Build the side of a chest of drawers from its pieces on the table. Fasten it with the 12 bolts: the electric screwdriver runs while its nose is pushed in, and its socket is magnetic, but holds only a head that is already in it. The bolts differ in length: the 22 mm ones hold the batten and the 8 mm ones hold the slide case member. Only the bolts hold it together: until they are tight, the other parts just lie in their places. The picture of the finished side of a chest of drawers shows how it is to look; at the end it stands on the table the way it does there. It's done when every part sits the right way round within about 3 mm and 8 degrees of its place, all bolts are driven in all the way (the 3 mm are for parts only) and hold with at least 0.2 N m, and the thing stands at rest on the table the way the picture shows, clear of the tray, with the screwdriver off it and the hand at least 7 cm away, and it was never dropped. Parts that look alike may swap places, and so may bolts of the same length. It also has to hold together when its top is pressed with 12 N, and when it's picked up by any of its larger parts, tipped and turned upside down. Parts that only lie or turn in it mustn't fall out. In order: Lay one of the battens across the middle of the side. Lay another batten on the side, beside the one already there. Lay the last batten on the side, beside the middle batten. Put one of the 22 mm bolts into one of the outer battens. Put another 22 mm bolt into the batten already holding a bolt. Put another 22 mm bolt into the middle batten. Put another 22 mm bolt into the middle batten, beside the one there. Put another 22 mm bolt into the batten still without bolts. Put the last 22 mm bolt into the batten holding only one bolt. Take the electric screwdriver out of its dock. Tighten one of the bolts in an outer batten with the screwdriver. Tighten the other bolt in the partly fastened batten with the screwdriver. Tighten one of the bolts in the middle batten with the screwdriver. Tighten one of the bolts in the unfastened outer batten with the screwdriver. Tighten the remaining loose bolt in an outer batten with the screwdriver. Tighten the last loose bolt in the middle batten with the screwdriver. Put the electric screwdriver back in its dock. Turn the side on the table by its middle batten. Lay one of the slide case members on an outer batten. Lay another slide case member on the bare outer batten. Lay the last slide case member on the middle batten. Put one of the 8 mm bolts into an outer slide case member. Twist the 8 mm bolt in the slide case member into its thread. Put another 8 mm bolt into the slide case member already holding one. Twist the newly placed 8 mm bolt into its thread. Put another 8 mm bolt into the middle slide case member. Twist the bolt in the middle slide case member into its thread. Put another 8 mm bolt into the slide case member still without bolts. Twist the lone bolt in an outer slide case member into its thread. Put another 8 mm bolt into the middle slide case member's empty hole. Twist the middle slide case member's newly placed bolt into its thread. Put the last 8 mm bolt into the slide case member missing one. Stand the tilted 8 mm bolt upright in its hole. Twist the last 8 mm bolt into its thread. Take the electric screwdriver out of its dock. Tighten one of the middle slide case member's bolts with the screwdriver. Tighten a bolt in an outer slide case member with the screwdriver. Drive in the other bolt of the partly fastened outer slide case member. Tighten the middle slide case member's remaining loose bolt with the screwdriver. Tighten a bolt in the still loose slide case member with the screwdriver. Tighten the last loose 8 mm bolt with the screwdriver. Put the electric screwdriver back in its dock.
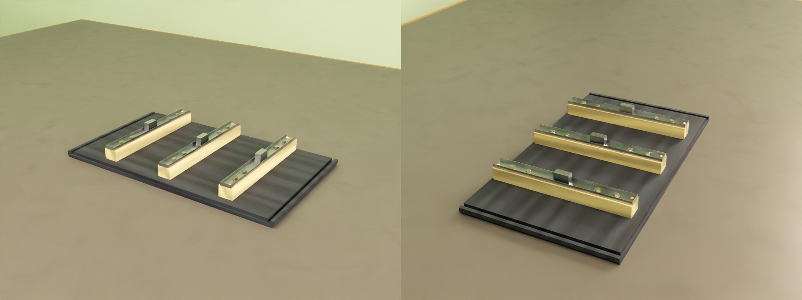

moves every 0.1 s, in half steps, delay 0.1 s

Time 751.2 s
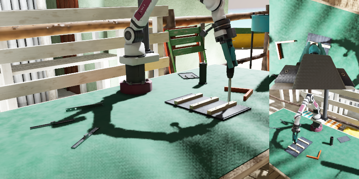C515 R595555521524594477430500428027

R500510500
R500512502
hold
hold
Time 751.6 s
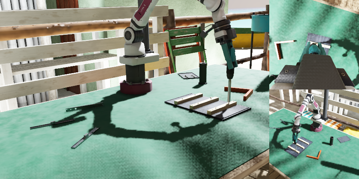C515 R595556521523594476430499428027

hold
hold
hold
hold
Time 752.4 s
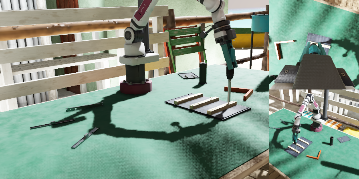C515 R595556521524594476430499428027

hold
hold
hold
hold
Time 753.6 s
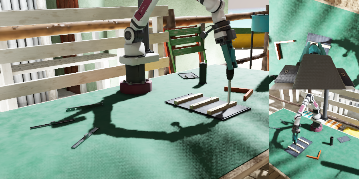C515 R595556521524594476430500428027

hold
hold
R502508502
hold
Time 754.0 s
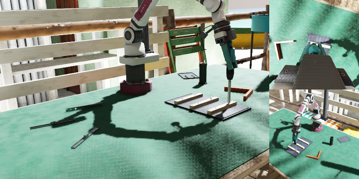C515 R595556521524594476430500428027

hold
hold
hold
R500508500
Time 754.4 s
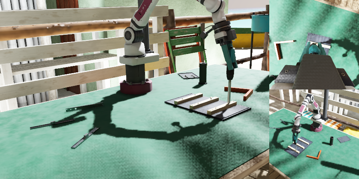C515 R595557521523594476430499428027

hold
hold
R500508502
hold
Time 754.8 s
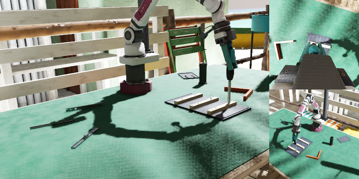C515 R595557521524594477430500428027

hold
hold
R500508502
hold
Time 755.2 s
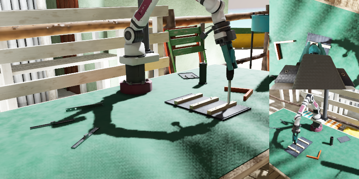C515 R595557521524594476430499428027

hold
hold
hold
hold
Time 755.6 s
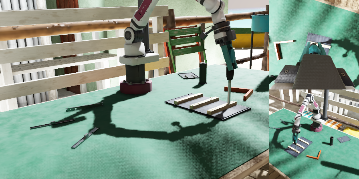C515 R595557521524594476430499428027

R502508502
hold
R502508500
hold
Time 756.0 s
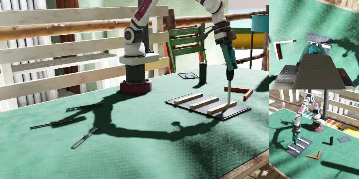C515 R595557521523594476430499428027

R500508500
hold
hold
hold
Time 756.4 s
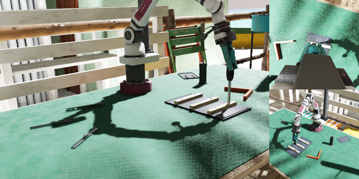C515 R595557521524594477430500428027

hold
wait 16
R502506502500500500500
R504500504498500502500
R509498507496500504500
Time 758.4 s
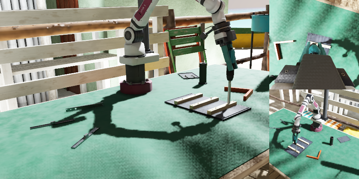C515 R595557521523594477430500428027

R513500511495498507500
R520504514493498509500
R526504517491500511500
R530504519489500513500
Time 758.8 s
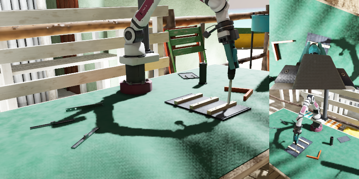C515 R597557523517594471431490428027

R532506521488498515500
R531506523487498513500
R528508521485500514500
R526508517487500513500
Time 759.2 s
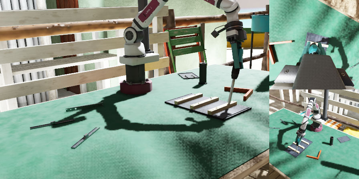C515 R603558527503592462434473430027

R522508514489498511500
R517508512491498509500
R515506508493498507500
R511504505496498502500
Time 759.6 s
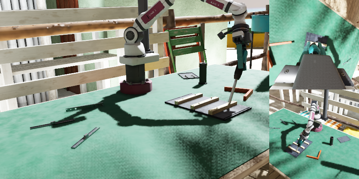C515 R607560530492588453437459434027

R506502501
hold
R502502500500500498500
hold
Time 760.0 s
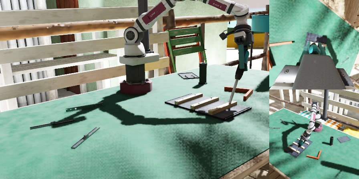C515 R608560531490587452439457434027

hold
hold
hold
hold
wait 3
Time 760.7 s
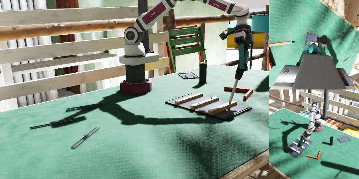C515 R608560531490587452439456434027

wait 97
R500492502
R498478504501498494500
R479468508509498487500
R453466513516500482500
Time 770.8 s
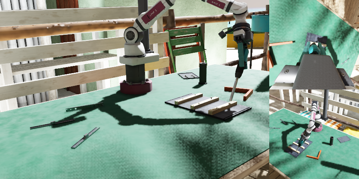C515 R608557532494588453438459433027

R429466518522500476500
R416468519525498469500
R417478517523498471500
R425488512522500476500
